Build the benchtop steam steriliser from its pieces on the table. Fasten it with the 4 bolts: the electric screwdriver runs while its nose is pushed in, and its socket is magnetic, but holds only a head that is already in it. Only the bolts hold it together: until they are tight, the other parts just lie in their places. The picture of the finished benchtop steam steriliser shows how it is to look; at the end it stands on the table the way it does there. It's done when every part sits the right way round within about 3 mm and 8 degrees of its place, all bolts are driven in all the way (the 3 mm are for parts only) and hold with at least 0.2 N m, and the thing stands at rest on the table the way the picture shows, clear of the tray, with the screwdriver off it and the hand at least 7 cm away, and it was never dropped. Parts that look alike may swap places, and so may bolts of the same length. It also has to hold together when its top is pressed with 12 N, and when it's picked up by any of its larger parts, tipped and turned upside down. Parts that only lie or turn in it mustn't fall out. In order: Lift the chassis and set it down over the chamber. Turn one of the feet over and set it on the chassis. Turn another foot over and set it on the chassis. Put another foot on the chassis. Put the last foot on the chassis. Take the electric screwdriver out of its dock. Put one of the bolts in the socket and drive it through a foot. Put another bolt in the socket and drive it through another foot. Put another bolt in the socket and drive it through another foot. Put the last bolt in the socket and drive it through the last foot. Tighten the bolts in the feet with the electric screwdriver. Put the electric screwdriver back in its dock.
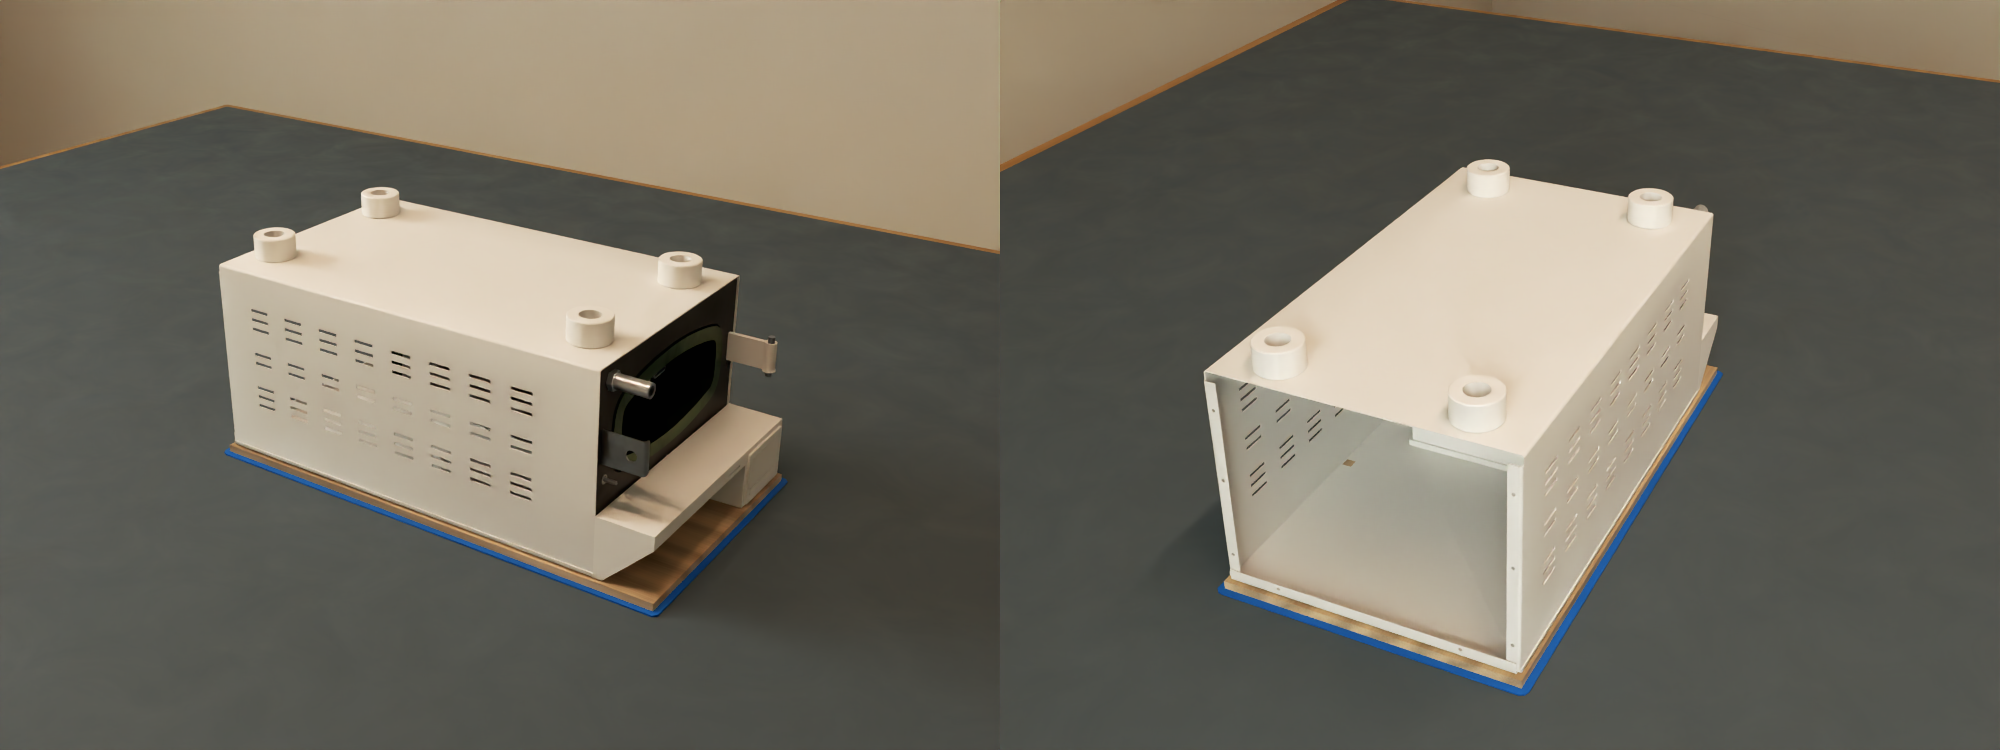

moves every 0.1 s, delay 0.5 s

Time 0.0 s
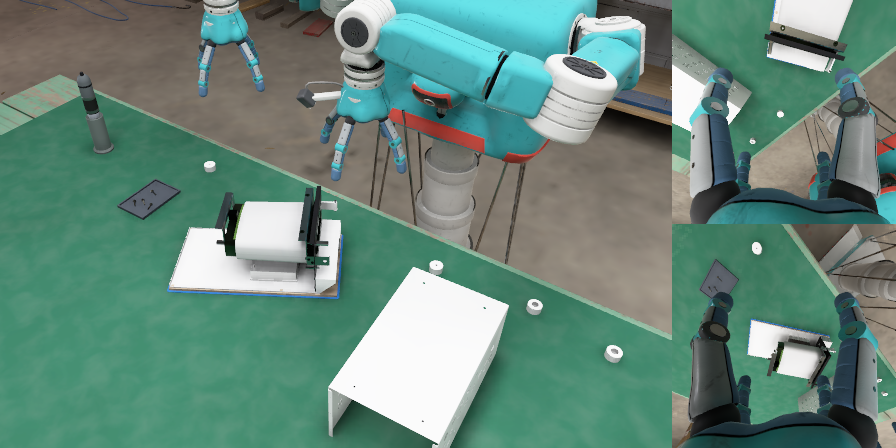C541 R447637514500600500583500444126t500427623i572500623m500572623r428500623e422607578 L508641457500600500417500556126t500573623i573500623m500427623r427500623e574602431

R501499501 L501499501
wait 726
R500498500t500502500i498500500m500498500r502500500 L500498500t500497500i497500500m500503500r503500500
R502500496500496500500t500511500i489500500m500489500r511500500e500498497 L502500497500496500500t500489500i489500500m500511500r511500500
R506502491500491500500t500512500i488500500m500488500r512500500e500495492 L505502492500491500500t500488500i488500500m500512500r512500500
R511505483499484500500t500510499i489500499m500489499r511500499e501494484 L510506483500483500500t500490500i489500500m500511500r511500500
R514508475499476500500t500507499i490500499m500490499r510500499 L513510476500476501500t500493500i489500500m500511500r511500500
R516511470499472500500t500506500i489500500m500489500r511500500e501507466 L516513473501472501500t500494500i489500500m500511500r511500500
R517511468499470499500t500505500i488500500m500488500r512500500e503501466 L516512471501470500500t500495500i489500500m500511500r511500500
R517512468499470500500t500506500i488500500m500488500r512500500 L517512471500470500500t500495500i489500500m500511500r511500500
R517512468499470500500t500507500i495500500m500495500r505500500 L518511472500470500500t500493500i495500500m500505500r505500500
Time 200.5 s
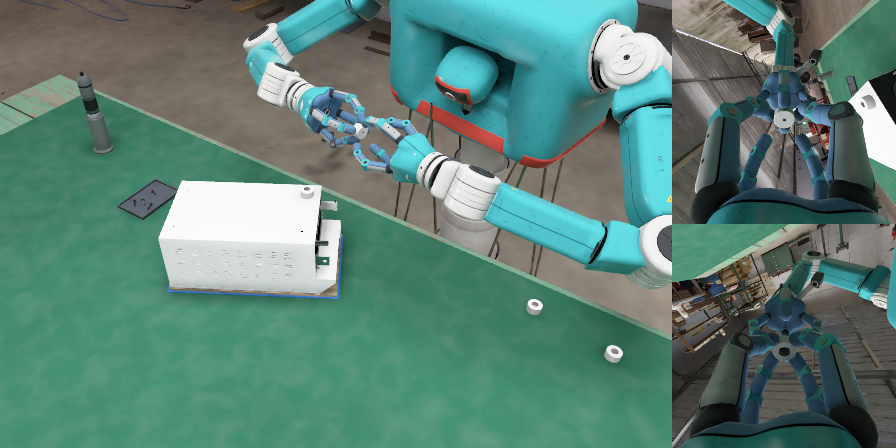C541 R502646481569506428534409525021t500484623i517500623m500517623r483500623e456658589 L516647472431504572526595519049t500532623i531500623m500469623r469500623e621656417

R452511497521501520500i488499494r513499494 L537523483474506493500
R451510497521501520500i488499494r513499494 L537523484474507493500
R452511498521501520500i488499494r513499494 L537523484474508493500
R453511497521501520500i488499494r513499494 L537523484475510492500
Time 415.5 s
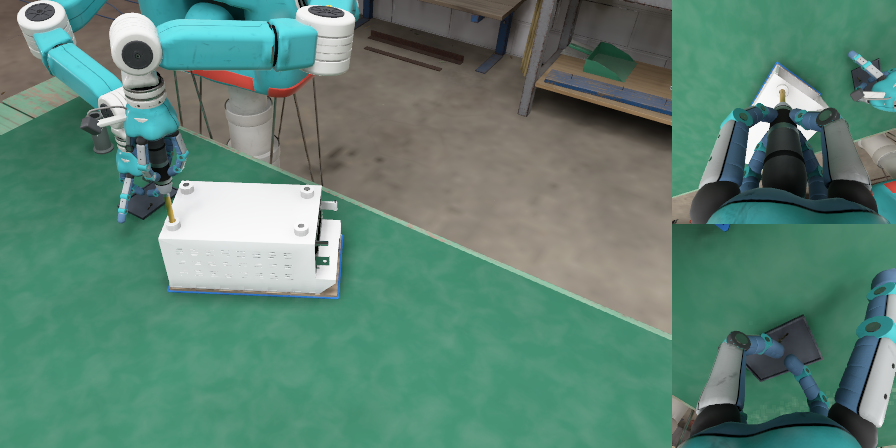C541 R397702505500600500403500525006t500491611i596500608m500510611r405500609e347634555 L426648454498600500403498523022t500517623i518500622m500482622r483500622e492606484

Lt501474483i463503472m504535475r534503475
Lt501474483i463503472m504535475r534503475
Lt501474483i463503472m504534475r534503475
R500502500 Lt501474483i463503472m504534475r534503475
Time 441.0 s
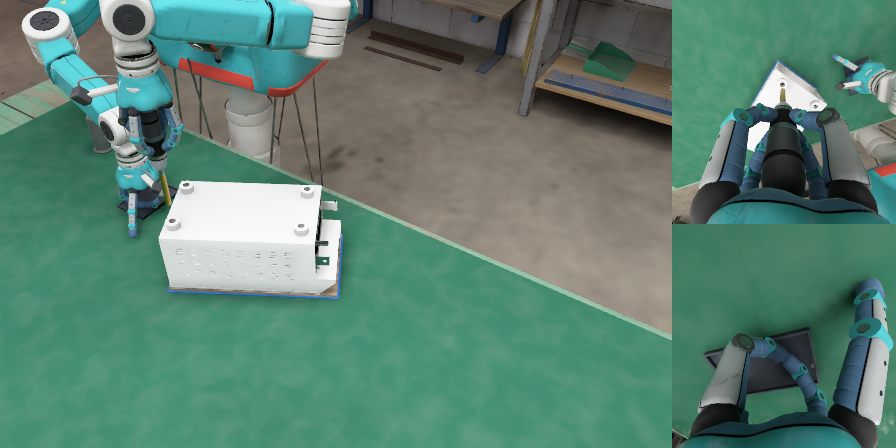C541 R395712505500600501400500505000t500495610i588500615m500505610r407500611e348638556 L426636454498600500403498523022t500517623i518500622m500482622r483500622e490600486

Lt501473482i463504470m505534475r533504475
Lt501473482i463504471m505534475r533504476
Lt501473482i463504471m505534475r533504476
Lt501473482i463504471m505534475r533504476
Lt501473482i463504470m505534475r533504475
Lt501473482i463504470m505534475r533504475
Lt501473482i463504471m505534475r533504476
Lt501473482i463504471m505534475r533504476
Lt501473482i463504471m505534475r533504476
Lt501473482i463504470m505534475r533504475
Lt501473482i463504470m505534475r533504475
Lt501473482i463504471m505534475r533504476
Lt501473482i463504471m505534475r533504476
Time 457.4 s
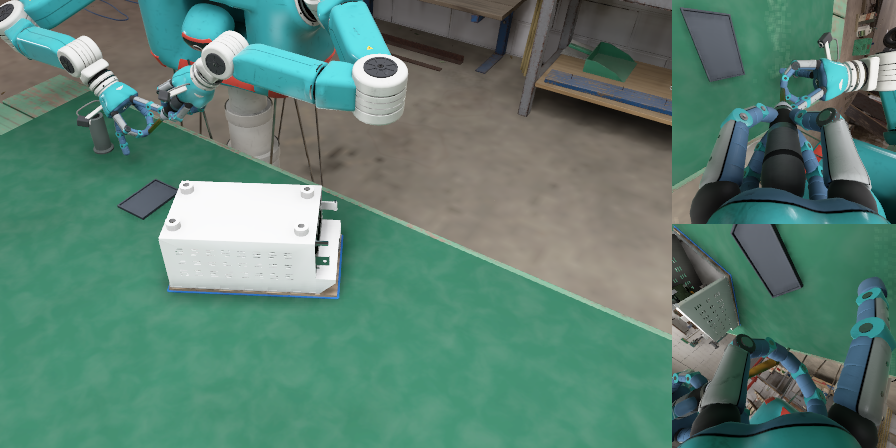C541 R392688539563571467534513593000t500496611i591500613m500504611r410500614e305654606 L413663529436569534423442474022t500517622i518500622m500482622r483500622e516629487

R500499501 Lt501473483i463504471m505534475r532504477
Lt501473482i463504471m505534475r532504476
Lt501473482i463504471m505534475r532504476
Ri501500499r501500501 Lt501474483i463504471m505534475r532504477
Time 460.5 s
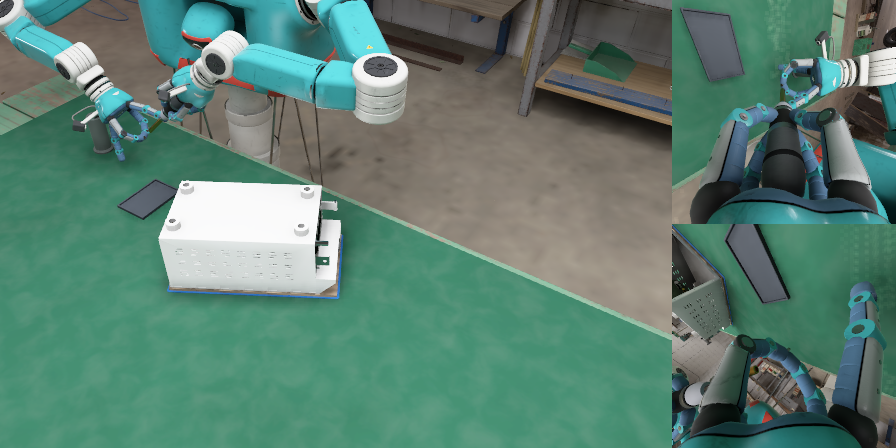C541 R388692541562571467528519594000t500496611i585500617m500504611r415500617e303653610 L413663529436569534423442474022t500517623i518500622m500481622r483500622e516629487

Lt501473482i463504471m506534475r532504477
Lt501473482i463504471m506534475r532504477
Lt501474483i463504471m506534475r532504477
Lt501474483i463504471m506534475r532504477
Lt501474483i463504471m506534475r532504477
Lt501473482i463504471m506534475r532504477
Lt501473482i463504471m506534475r532504477
Lt501474483i463504471m506534475r532504477
Lt501474483i463504471m506534475r532504477
Lt501474483i463504471m506534475r532504477
Lt501473482i463504471m506534475r532504477
Lt501473482i463504471m506534475r532504477
Lt501474483i463504471m506534475r532504477
Lt501474483i463504471m506534475r532504477
Lt501474483i463504471m506534475r532504477
Lt501473483i463504471m506534475r532504477
Lt501473482i463504471m506534475r532504477
Lt501473483i463504471m506534475r532504477
Lt501474483i463504471m506534475r532504477
Lt501474483i463504471m506534475r532504477
Lt501473483i463504471m506534475r532504477
Lt501473482i463504471m506534475r532504477
Lt501473483i463504471m506534475r532504477
Lt501474483i463504471m506534475r532504477
Lt501474483i463504471m506534475r532504477
Lt501473483i463504471m506534475r532504477
Lt501473482i463504471m506534475r532504477
Lt501473483i463504471m506534475r532504477
Lt501474483i463504471m506534475r532504477
Lt501474483i463504471m506534475r532504477
Lt501473482i463504471m506534475r532504477
Lt501473482i463504471m506534475r532504477
Lt501473483i463504471m506534475r532504477
Lt501474483i463504471m506534475r532504477
Lt501474483i463504471m506534475r532504477
Lt501473482i463504471m506534475r532504477
Lt501473482i463504471m506534475r532504477
Lt501473483i463504471m506534475r532504477
Lt501474483i463504471m506534475r532504477
Lt501474483i463504471m506534475r532504477
Lt501473482i463504471m506534475r532504477
Lt501473482i463504471m506534475r532504477
Lt501473482i463504471m506534474r532504477
Lt501474483i463504471m506534475r532504477
Lt501474483i463504471m506534475r532504477
Lt501473482i463504471m506534474r532504477
Lt501473482i463504471m506534475r532504477
Lt501473482i463504471m506534474r532504477
Lt501474483i463504471m506534475r532504477
Lt501474483i463504471m506534475r532504477
Lt501473482i463504471m506534474r532504477
Lt501473482i463504471m506534475r532504477
Lt501473482i463504471m506534474r532504477
Lt501474483i463504471m506534475r532504477
Lt501474483i463504471m506534475r532504477
Lt501473482i463504471m506534474r532504477
Lt501473482i463504471m506534475r532504477
Lt501473482i463504471m506534474r532504477
Lt501474483i463504471m506534475r532504477
Lt501474483i463504471m506534475r532504477
Lt501473482i463504471m506534475r532504477
Lt501473482i463504471m506534475r532504477
Lt501473482i463504471m506534474r532504477
Lt501474482i463504471m506534474r532504477
Rt500502499 Lt501474482i463504471m506534474r532504477
Lt501473482i463504471m506534474r532504477
Lt501474483i463504471m506534475r532504477
Lt501474483i463504471m506534475r532504477
Lt501474483i463504471m506534475r532504477
Lt501474482i463504471m506534474r532504477
Lt501474482i463504471m506534474r532504477
Lt501474482i463504471m506534474r532504477
Lt501474483i463504471m506534475r532504477
Lt501474483i463504471m506534474r532504477
Lt501474483i463504471m506534474r532504477
Lt501474483i463504471m506534475r532504477
Lt501474483i463504471m506534475r532504477
Lt501474482i463504471m506534474r532504477
Lt501474482i463504471m506534474r532504477
Lt501474483i463504471m506534474r532504477
Lt501474483i463504471m506534474r532504477
Lt502474483i463504471m506534474r532504477
Lt502474483i463504471m506534475r532504477
Lt502474482i463504471m506534474r532504477
Lt502474482i463504471m506534474r532504477
Lt502474483i463504471m506534474r532504477
Lt502474483i463504471m506534474r532504477
Lt502474483i463504471m506534474r532504477
Lt502474482i463504471m506534474r532504477
Lt502474482i463504471m506534474r532504477
Lt502474483i463504471m506534474r532504477
Lt502474483i463504471m506534474r532504477
Lt502474483i463504471m506534474r532504477
Lt502474482i463504471m506534474r532504477
Rm500494495 Lt502474482i463504471m506534474r532504477
Lt502474483i463504471m506534474r532504477
Lt502474483i463504471m506534474r532504477
Lt502474483i463504471m506534474r532504477
Lt502474482i463504471m506534474r532504477
Lt502474482i463504471m506534474r532504477
Lt502474483i463504471m506534474r532504477
Lt502474483i463504471m506534474r532504477
Lt502474483i463504471m506534474r532504477
Lt502474482i463504471m506534474r532504477
Lt502474482i463504471m506534474r532504477
Lt502474483i463504471m506534474r532504477
Lt502474483i463504471m506534474r532504477
Lt502474483i463504471m506534474r532504477
Lt502474482i463503471m506534474r532504477
Lt502474482i463503471m506534474r531504477
Lt502474483i463503471m506534474r531504477
Lt502474483i463503471m506534474r531504477
Lt502474483i463503471m506534474r532504477
Lt502474483i463503471m506534475r531504478
Lt502474483i463503471m506534475r531504478
Lt502474483i463503471m506534475r531504478
Lt502474482i463503470m506534474r532504477
Lt502474482i463503470m506534474r532504477
Lt502474482i463503471m506534474r531504477
Lt502474482i463503471m506534474r531504477
Lt502474483i463503471m506534474r531504477
Lt502474483i463503471m506534474r531504477
Lt502474483i463503471m506534474r531504477
Lt502474483i463503471m506534474r531504477
Lt502474483i463503471m506534475r531504478
Lt502474483i463503471m506534475r531504478
Lt502474483i463503471m506534475r531504478
Lt502474482i463503470m506534474r531504477
Lt502474482i463503470m506534474r531504477
Lt502474483i463503471m506534474r531504477
Lt502474483i463503471m506534474r531504477
Lt502474483i463503471m506534474r531504477
Lt502474483i463503471m506534474r531504477
Lt502474483i463503471m506534474r531504478
Lt502474483i463503471m506534474r531504478
Lt502474483i463503471m506534475r531504478
Lt502474483i463503471m506534475r531504478
Lt502474483i463503471m506534475r531504478
Lt502474483i463503471m506534474r531504478
Lt502474483i463503471m506534474r531504478
Lt502474483i463503471m506534474r531504478
Lt502474483i463503471m506534474r531504478
Lt502474483i463503471m506534474r531504478
Lt502474483i463503471m506534474r531504478
Lt502474483i463503471m506534474r531504478
Lt502474483i463503471m506534474r531504478
Lt502474483i463503471m506534474r531504478
Lt502474483i463503471m506534474r531504478
Lt502474483i463503471m506534474r531504478
Lt502474483i463503471m506534474r531504478
Lt502474483i463503471m506534474r531504478
Lt502474483i463503471m506534474r531504478
Lt502474483i463503471m506534474r531504478
Lt502474483i463503471m506534474r531504478
Lt502474483i463503471m506534474r531504478
Lt502474483i463503471m506534474r531504478
Lt502474483i463503471m506534474r531504478
Lt502474483i463503471m506534474r531504478
Lt502474483i463503471m506534474r531504478
Lt502474483i463503471m506534474r531504478
Lt502474483i463503471m506534474r531504478
Lt502474483i463503471m506534474r531504478
Lt502474483i463503471m506534474r531504478
Lt502474483i463503471m506534474r531504478
Lt502474483i463503471m506534474r531504478
Lt502474483i463503471m506534474r531504478
Lt502474483i463503471m506534474r531504478
Lt502474483i463503471m506534474r531504478
Lt502474483i463503471m506534474r531504478
Lt502474483i463503471m506534474r531504478
Lt502474483i463503471m506534474r531504478
Lt502474483i463503471m506534474r531504478
Lt502474483i463503471m506534474r531504478
Lt502474483i463503471m506534474r531504478
Lt502474483i463503471m506534474r531504478
Lt502474483i463503471m506534474r531504478
Lt502474483i463503471m506534474r531504478
Lt502474483i463503471m506534474r531504478
Lt502474483i463503471m506534474r531504478
Lt502474483i463503471m506534474r531504478
Lt502474483i463503471m506534474r531504478
Lt502474483i463503471m506534474r531504478
Lt502474483i463503471m506534474r531504478
Lt502474483i463503471m506534474r531504478
Lt502474483i463503471m506534474r531504478
Lt502474483i463503471m506534474r531504478
Lt502474483i463503471m506534474r531504478
Lt502474483i463503471m506534474r531504478
Lt502474483i463503471m506534474r531504478
Lt502474483i463503471m506534474r531504478
Lt502474483i463503471m506534474r531504478
Lt502474483i463503471m506534474r531504478
Lt502474483i463503471m506534474r531504478
Lt502474483i463503471m506534474r531504478
Lt502474483i463503471m506534474r531504478
Lt502474483i463503471m506534474r531504478
Lt502474483i463503471m506534474r531504478
Lt502474483i463503471m506534474r531504478
R498496501 L503494500t502474483i463503471m506534474r531504478
R496493503 L507490498t502474483i463503471m506534474r531504478
R492488506 L513485494t502474483i463503471m506534474r531504478
R487483508 L519479491t502474483i463503471m506534474r531504478
R488485504499496504500 L523475489500500499500t502474483i463503471m506534474r531504478
R493490498497492508500 L525474488500499498500t502474483i463503471m506534474r531504478
R501499489496488513500 L526477483500497494500t502474483i463503471m506534474r531504478
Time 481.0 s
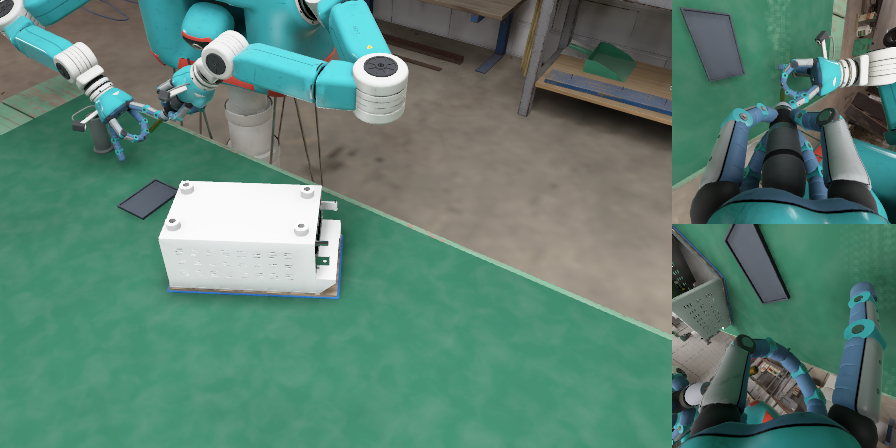C541 R388692541562571467528519594000t500496611i585500617m500504611r415500617e303652610 L414662528436569534423442474022t500517623i518500622m500481622r483500622e517628488

R507506482495484518500 L527481479500494489500t502474483i463503471m506534474r531504478
R510510477495480521500r500500501 L529483476500492485500t502474482i463503471m506535474r531504478
R511511476496479521500 L531485474500490483500t502474482i463503471m506534474r531504478
R512511476497478521500 L532487474499488482500t502474483i463503471m506534474r531504478
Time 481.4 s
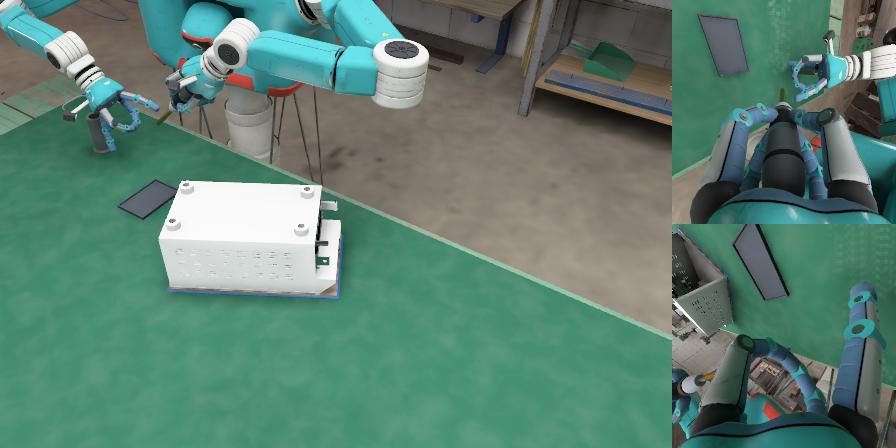C541 R383686543560574469522523595000t500496611i585500617m500504611r415500617e300646611 L424652523437570533422443473022t500517623i518500622m500481622r483500622e528620491

R511512476498477520500r498500499 L532488474498488481500t502474483i463503471m506534474r531504478
R511512477499477519500r496500497 L532487473497487481500t502474483i463503471m506534474r531504478
R511512477500477518500 L532487473497487481500t502474483i463503471m506534474r531504478
R512511477502476517500 L532487473496487482500t502474483i463503471m506534474r531504478e502485505
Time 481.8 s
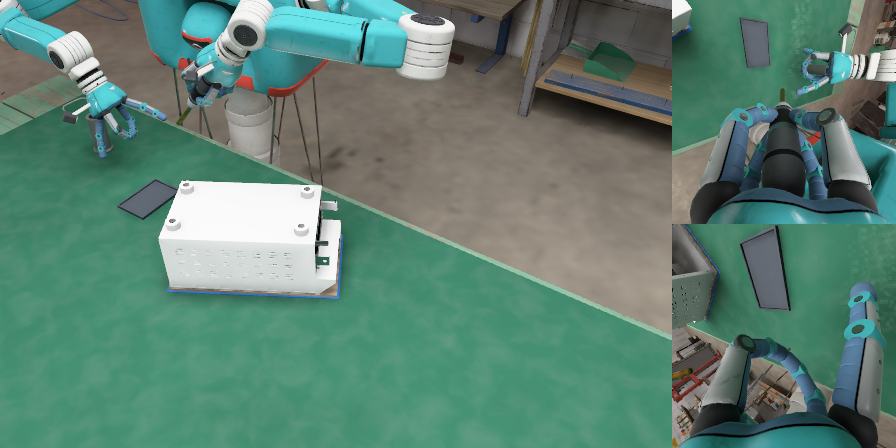C541 R385690535547585477492530595000t500496611i585500617m500504611r414500617e307643592 L435646514447580528416457466022t500517623i518500622m500482622r483500622e536610496

R512511476503475517500 L532488473495486483500t502474483i463503471m506534474r531504478
R510512479503478515500 L532487474494486484500t502474483i463503471m506534474r531504478
R508513483504482512500 L531487475494487484500t502474483i462503471m506534474r531504478
R505511489503487508500 L524489480495489487500t502474483i462503471m506534474r531504478
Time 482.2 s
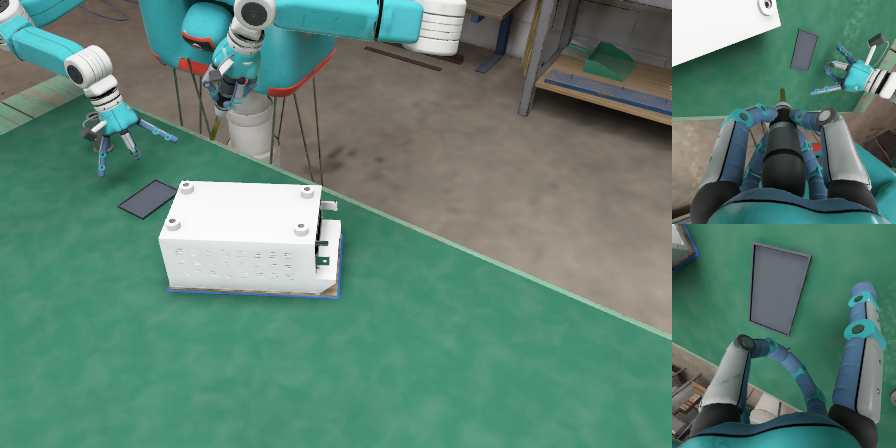C541 R390697523523597489447522582000t500496611i585500617m500504611r413500616e320639573 L451641500470594516416482449022t500517623i518500622m500482622r483500622e538602499

R503508495501493504500 L516493487496493491500t502474482i463503471m506534474r531504478
R501504499 L508495493498496495500t502474483i463503472m506534474r531504478
Lt502474483i463503471m506534474r531504478
Lt502474483i463503471m506534474r531504478
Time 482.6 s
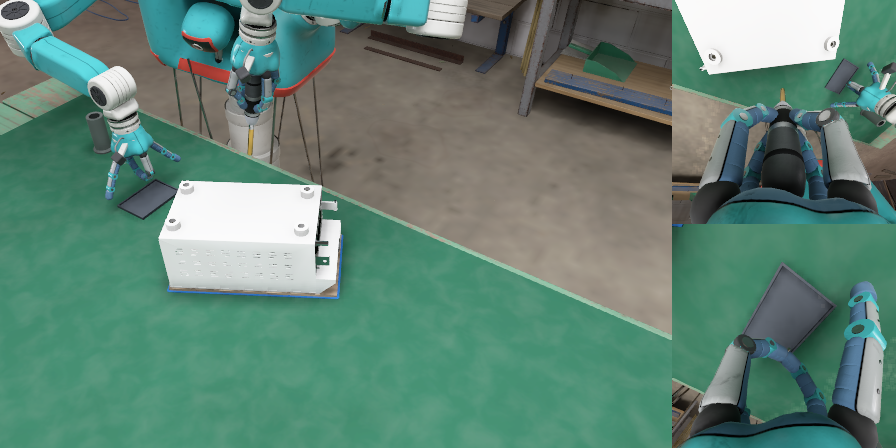C541 R394703514503600499421503561000t500496611i585500617m500504611r412500616e337636560 L465637488492600504426497433022t500517623i518500622m500482622r483500622e539598501

Lt502474483i463503471m506534474r531504478
L501498502499500500500t502474483i463503471m506534474r531504478
Lt502474483i463503471m506534474r531504478
Lt502474483i463503471m506534474r531504478
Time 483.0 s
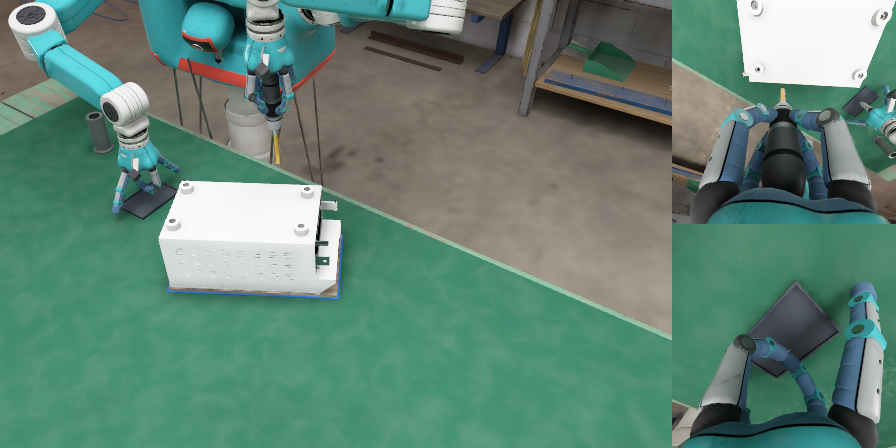C541 R395706513500600501417499555000t500496611i585500617m500504611r412500616e341636558 L470635484501600501431501428022t500517623i518500622m500482622r483500622e538597501

Lt502474483i463503471m506534474r531504478
Lt502474483i463503471m506534474r531504478
R500499501 Lt502474483i463503471m506534474r531504478
R500503501 Lt502474483i463503471m506534474r531504478
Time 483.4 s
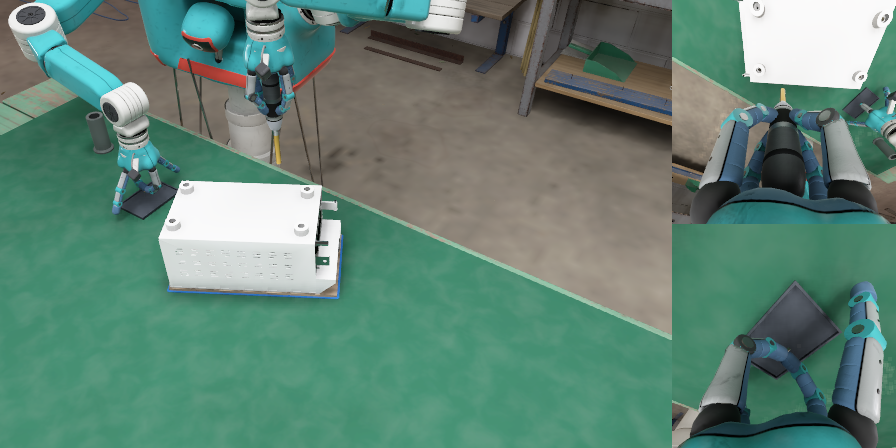C541 R395706513500600501417500556000t500496611i585500617m500504611r412500616e341637558 L470636484501600500431500428022t500517623i518500622m500482622r483500622e539597501

R500507501 Lt502474483i463503471m506534474r531504478
R501509500 Lt502474483i463503471m506534474r531504478
R501509500 Lt502474483i463503471m506534474r531504478
R501506501 Lt502474483i463503471m506534474r531504478
R500503501 Lt502474483i463503471m506534474r531504478
Lt502474483i463503471m506534474r531504478
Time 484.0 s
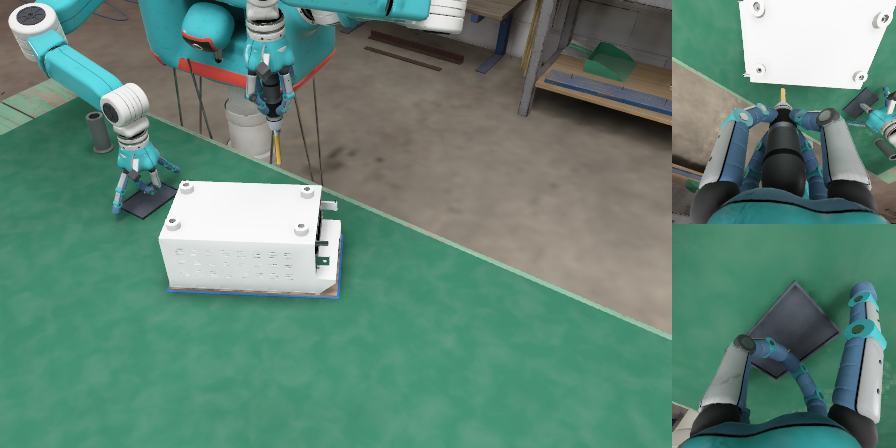C541 R394708513500600501417500556000t500496611i585500617m500504611r412500615e341638558 L470636484501600500431500428022t500517623i518500622m500482622r483500622e539597501

Lt502474483i463503471m506534474r531504478
Lt502474483i463503471m506534474r531504478
Rm500495496r499500499 Lt502474483i463503471m506534474r531504478
Rt500501500m500498499 Lt502474483i463503471m506534474r531504478
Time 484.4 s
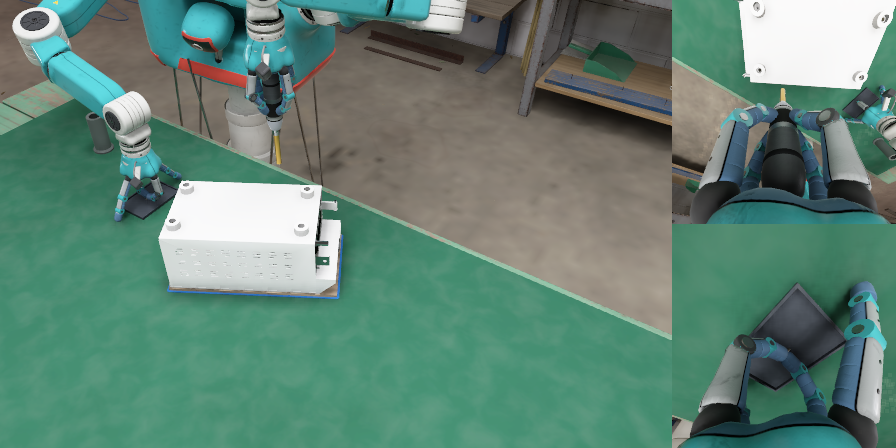C541 R395712513500600500417500556000t500496611i585500617m500504611r412500615e342639559 L470636484501600500431500428022t500517623i518500622m500482622r483500622e539597501

Rt500499500m500501500r499500500 Lt502474483i463503471m506534474r531504478
Rt500497500m500502500r499500499 Lt502474483i463503471m506534474r531504478
Rt500496500m500504500 Lt502474483i463503471m506534474r531504478
Rt500495500m500505500 Lt502474483i463503471m506534474r531504478
Lt502474483i463503471m506534474r531504478
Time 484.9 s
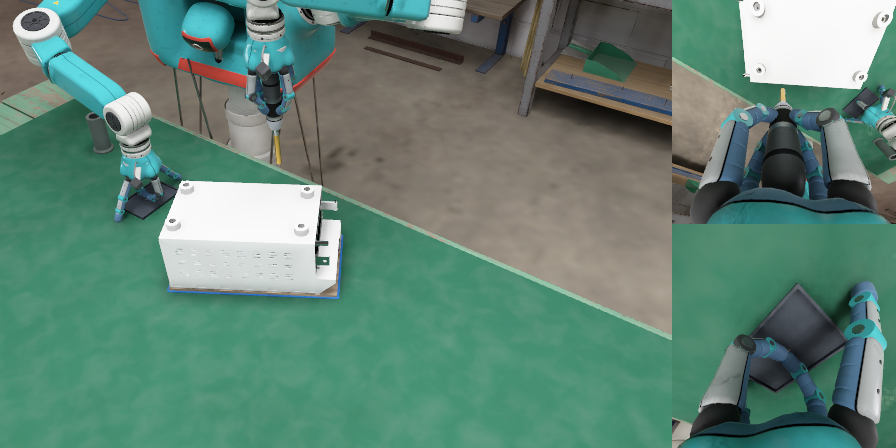C541 R395712513500600500417500556000t500496612i585500617m500504612r413500616e342639559 L470636484501600500431500428022t500517623i518500622m500482622r483500622e539597501

Lt502474483i463503471m506534474r531504478
Lt502474483i463503471m506534474r531504478
Lt502474483i463503471m506534474r531504478
Lt502474482i463503471m506534474r531504478
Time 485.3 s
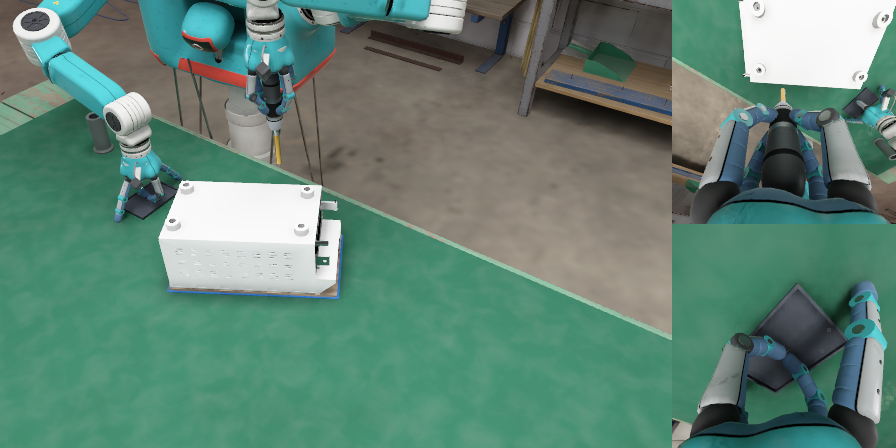C541 R395712513500600500417500556002t500492611i585500617m500507611r412500615e342639559 L470636484501600500431500428022t500517623i518500622m500482622r483500622e539597501

Lt502474482i463503471m506534474r531504478
Lt502474483i463503471m506534474r531504478
Lt502474483i463503471m506534474r531504478
R500497501 Lt502474483i463503471m506534474r531504478
R500494501 Lt502474483i463503471m506534474r531504478
R500488500 Lt502474482i463503471m506534474r531504478
R500481499i503500498r498500498 Lt502474482i463503471m506534474r531504478
R500479499i507500495r495500496 L500497501t502474483i463503471m506534474r531504478
R500481499i509500493r493500495 Lt502474483i463503471m506534474r531504478
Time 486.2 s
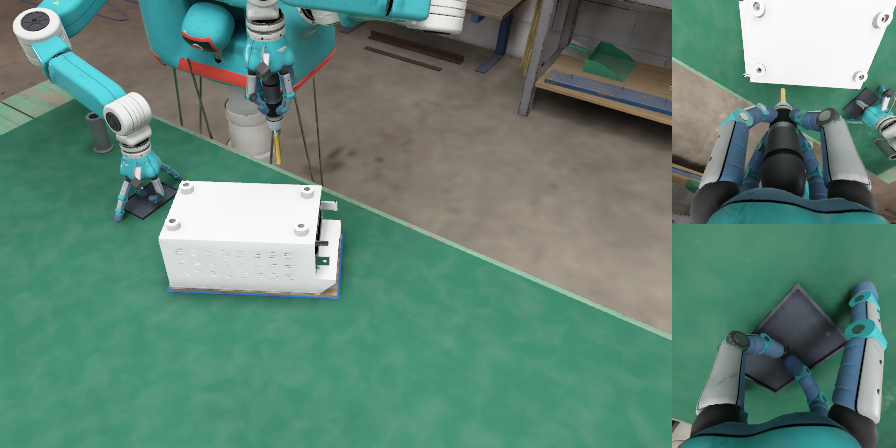C541 R395711513500600500417500556006t500490612i585500617m500510611r412500615e342639559 L470636484501600500431500428022t500517623i518500622m500482622r483500622e539597501

R500487500i508500494 Lt502474483i463503471m506534474r531504478
Rr496500497 Lt502474483i463503471m506534474r531504478
Ri503500497 Lt502474482i463503471m506534474r531504478
Rr499500499 Lt502474482i463503471m506534474r531504478
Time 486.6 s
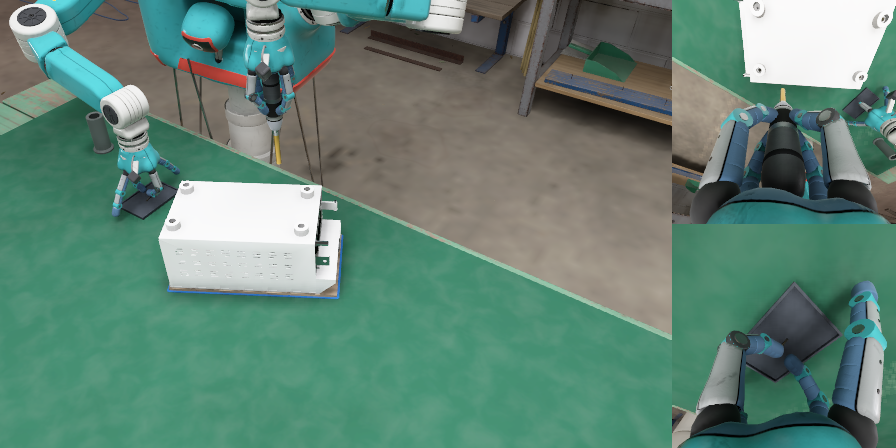C541 R394704512500600500417500556006t500490611i589500615m500510611r409500613e341636558 L470636484501600500431500428022t500517623i518500622m500482622r483500622e539597501

Ri501500499 Lt502474483i463503471m506534474r531504478
Ri503500497 Lt502474483i463503471m506534474r531504478
Ri503500497r499500499 Lt502474483i463503471m506534474r531504478
Ri503500497r498500498 Lt502474482i463503471m506534474r531504478
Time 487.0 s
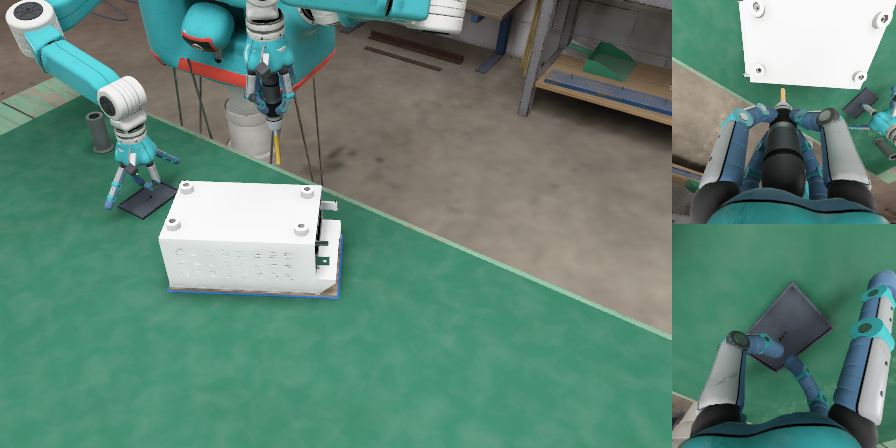C541 R394702512500600501417500556006t500490611i595500610m500510611r404500609e340634558 L470636484501600500431500428022t500517623i518500622m500482622r483500622e539597501

Ri502500498 Lt502474482i463503471m506534474r531504478
Ri502500498 Lt502474483i463503471m506534474r531504478
Lt502474483i463503471m506534474r531504478
Ri502500498 Lt502474483i463503471m506534474r531504478
Ri502500498 Lt502474482i463503471m506534474r531504478
Ri502500498 Lt502474482i463503471m506534474r531504478
Ri502500498 Lt502474483i463503471m506534474r531504478
Ri502500498 Lt502474483i463503471m506534474r531504478
Ri502500498 Lt502474483i463503471m506534474r531504478
Lt502474482i463503471m506534474r531504478
Lt502474482i463503471m506534474r531504478
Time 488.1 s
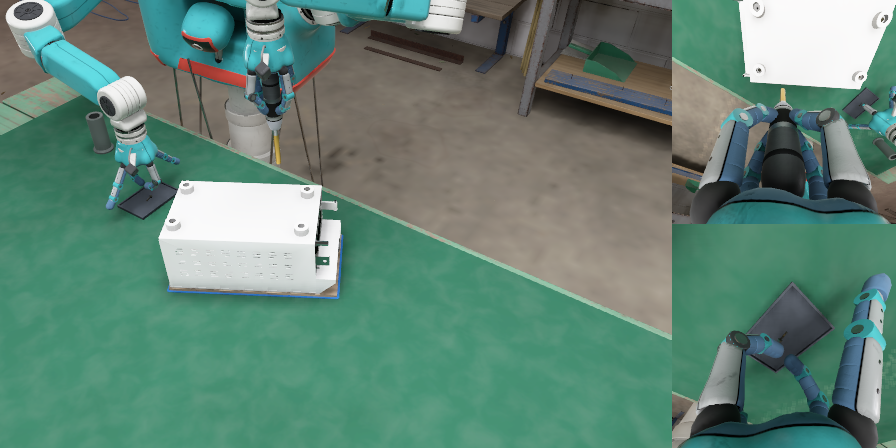C541 R394703512500600501417500556006t500490611i590500614m500510611r405500610e340634558 L470636484501600500431500428022t500517623i518500622m500482622r483500622e539597501

Ri504500497 Lt502474483i463503471m506534474r531504478
Lt502474483i463503471m506534474r531504478
Lt502474483i463503471m506534474r531504478
Ri503500497 Lt502474482i463503471m506534474r531504478
Ri503500497 Lt502474482i463503471m506534474r531504478
Ri503500497 Lt502474483i463503471m506534474r531504478
Lt502474483i463503471m506534474r531504478
Lt502474483i463503471m506534474r531504478
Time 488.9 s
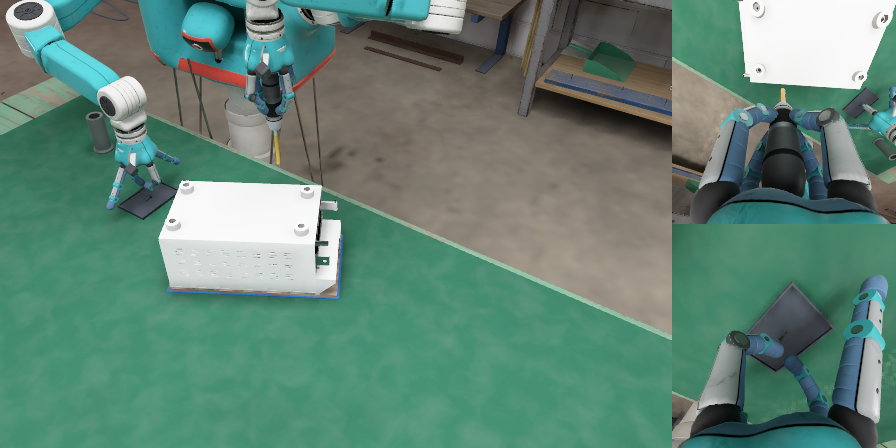C541 R394703512500600501417500556006t500490611i593500612m500510611r405500610e340634558 L470636484501600500431500428022t500517623i518500622m500482622r483500622e539597501

Lt502474482i463503471m506534474r531504478
Lt502474482i463503471m506534474r531504478
Lt502474483i463503471m506534474r531504478
Lt502474483i463503471m506534474r531504478
Lt502474483i463503471m506534474r531504478
Lt502474482i463503471m506534474r531504478
Lt502474482i463503471m506534474r531504478
Lt502474483i463503471m506534474r531504478
Lt502474483i463503471m506534474r531504478
Lt502474483i463503471m506534474r531504478
Lt502474482i463503471m506534474r531504478
Lt502474482i463503471m506534474r531504478
Lt502474483i463503471m506534474r531504478
Lt502474483i463503471m506534474r531504478
Lt502474483i463503471m506534474r531504478
